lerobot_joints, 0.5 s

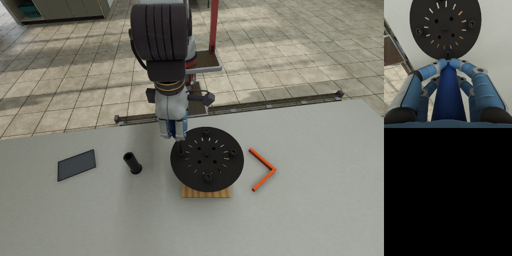R joints 5 39 67 -1 76 9, 945 -62 304, -4 -1 -100, 97 -24 -3, 3, tips 18 -9 146, 18 11 146, -18 10 146, -18 -9 146. Torso joints 394. Base. Camera 1235 -47 672, -62 6 -78, 13 99 -3
{"j1.pos": 5.1, "j2.pos": 38.6, "j3.pos": 67.5, "j4.pos": -0.8, "j5.pos": 75.9, "j6.pos": 8.8, "grip.pos": 3, "thumb_x.pos": 18.5, "thumb_y.pos": -8.8, "thumb_z.pos": 145.7, "index_x.pos": 18.4, "index_y.pos": 10.5, "index_z.pos": 146.1, "middle_x.pos": -18.4, "middle_y.pos": 9.8, "middle_z.pos": 145.5, "ring_x.pos": -18.4, "ring_y.pos": -8.7, "ring_z.pos": 145.5, "t1.pos": 394.3, "forward.pos": 0.0, "left.pos": 0.0, "turn_left.pos": 0.0}

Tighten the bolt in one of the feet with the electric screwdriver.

{"j1.pos": 5.1, "j2.pos": 39.0, "j3.pos": 67.7, "j4.pos": -0.9, "j5.pos": 75.6, "j6.pos": 8.9, "grip.pos": 0, "thumb_x.pos": 16.3, "thumb_y.pos": 8.1, "thumb_z.pos": 136.8, "index_x.pos": 22.4, "index_y.pos": -14.4, "index_z.pos": 133.1, "middle_x.pos": -14.4, "middle_y.pos": -14.2, "middle_z.pos": 132.5, "ring_x.pos": -14.4, "ring_y.pos": 16.2, "ring_z.pos": 131.5, "t1.pos": 394.1, "forward.pos": 0.0, "left.pos": 0.0, "turn_left.pos": 0.0}
